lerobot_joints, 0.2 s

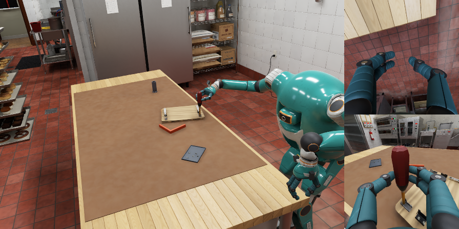R joints -11 52 47 87 138 -62 10, 388 -583 910, 87 46 -16, 47 -88 0, 24, tips 0 -21 145, 12 21 146, -12 21 146. L joints 69 105 -48 118 -79 80 -161, 410 399 893, 0 0 -100, -96 27 0, 29, tips 0 24 145, 12 -22 146, -12 -23 146. Torso joints 404. Base. Camera 1092 1000 1669, -26 -85 -45, -94 33 -7
{"right_j1.pos": -11.4, "right_j2.pos": 51.8, "right_j3.pos": 47.4, "right_j4.pos": 86.6, "right_j5.pos": 137.8, "right_j6.pos": -62.1, "right_j7.pos": 9.7, "right_grip.pos": 19, "right_thumb_x.pos": 0.0, "right_thumb_y.pos": -20.8, "right_thumb_z.pos": 144.9, "right_index_x.pos": 11.5, "right_index_y.pos": 20.6, "right_index_z.pos": 146.0, "right_middle_x.pos": -11.5, "right_middle_y.pos": 20.9, "right_middle_z.pos": 146.4, "left_j1.pos": 69.3, "left_j2.pos": 104.9, "left_j3.pos": -47.5, "left_j4.pos": 117.6, "left_j5.pos": -79.1, "left_j6.pos": 80.3, "left_j7.pos": -160.7, "left_grip.pos": 23, "left_thumb_x.pos": 0.0, "left_thumb_y.pos": 23.9, "left_thumb_z.pos": 145.5, "left_index_x.pos": 11.5, "left_index_y.pos": -22.3, "left_index_z.pos": 146.4, "left_middle_x.pos": -11.5, "left_middle_y.pos": -22.7, "left_middle_z.pos": 146.4, "t1.pos": 403.7, "forward.pos": 0.0, "left.pos": 0.0, "turn_left.pos": 0.0}

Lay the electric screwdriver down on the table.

{"right_j1.pos": -11.5, "right_j2.pos": 52.1, "right_j3.pos": 47.7, "right_j4.pos": 86.4, "right_j5.pos": 138.1, "right_j6.pos": -62.8, "right_j7.pos": 9.8, "right_grip.pos": 7, "right_thumb_x.pos": 0.0, "right_thumb_y.pos": 1.5, "right_thumb_z.pos": 135.8, "right_index_x.pos": 11.5, "right_index_y.pos": 2.6, "right_index_z.pos": 139.0, "right_middle_x.pos": -11.5, "right_middle_y.pos": 2.0, "right_middle_z.pos": 139.4, "left_j1.pos": 69.2, "left_j2.pos": 105.0, "left_j3.pos": -47.6, "left_j4.pos": 117.5, "left_j5.pos": -79.0, "left_j6.pos": 80.3, "left_j7.pos": -160.9, "left_grip.pos": 23, "left_thumb_x.pos": 0.0, "left_thumb_y.pos": 23.8, "left_thumb_z.pos": 145.5, "left_index_x.pos": 11.5, "left_index_y.pos": -23.2, "left_index_z.pos": 146.3, "left_middle_x.pos": -11.5, "left_middle_y.pos": -22.8, "left_middle_z.pos": 146.4, "t1.pos": 403.8, "forward.pos": 0.0, "left.pos": 0.0, "turn_left.pos": 0.0}
